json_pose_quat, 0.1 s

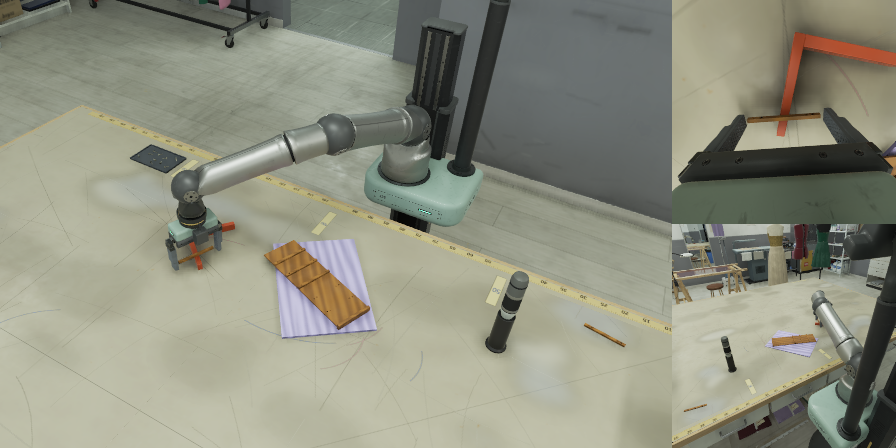R 663 -311 27, -3 -5 -100, -92 39 0, 110. Base. Camera 1443 446 1030, -69 -33 -65, -47 88 5
{"arm": {"position": [0.663, -0.311, 0.027], "rotation": [0.024, 0.554, -0.832, 0.013], "gripper": 0.110}, "base": [0.000, 0.000, 0.000]}

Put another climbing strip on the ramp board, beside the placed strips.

{"arm": {"position": [0.665, -0.308, 0.026], "rotation": [0.088, 0.551, -0.828, 0.058]}}
